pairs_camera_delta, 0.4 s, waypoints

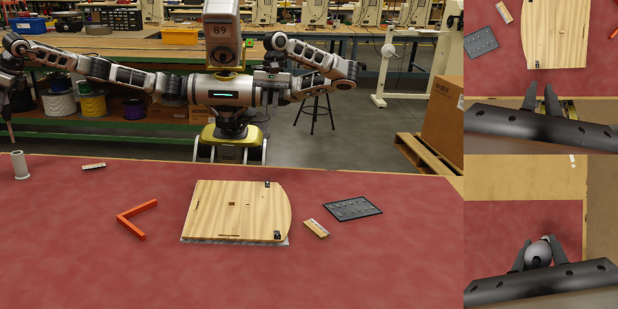R -739 -156 1207, -42 84 33, -13 -42 90, 33. L 117 -134 1169, -7 97 23, -95 -13 27, 16. Base. Camera 628, 0 -91 -42

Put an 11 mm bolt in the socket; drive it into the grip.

R: position x=+1 y=-1 z=+0 grip=-10 | L: position x=+1 y=+0 z=+0 grip=-6 | base forward=+0 left=+0 turn_left=+0.0
